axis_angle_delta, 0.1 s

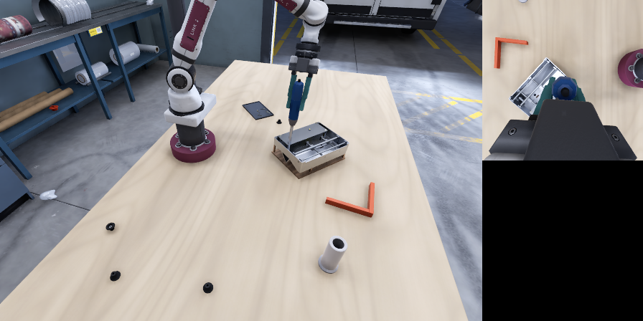R 357 42 225, -3 -36 -93, -100 10 0, 29. Camera 400 -648 591, -23 71 -66, 95 30 0

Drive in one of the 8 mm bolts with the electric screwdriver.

position: 0.0 0.0 -0.2; rotation: 0.97 -0.24 0.03 0.3; gripper: 0.0
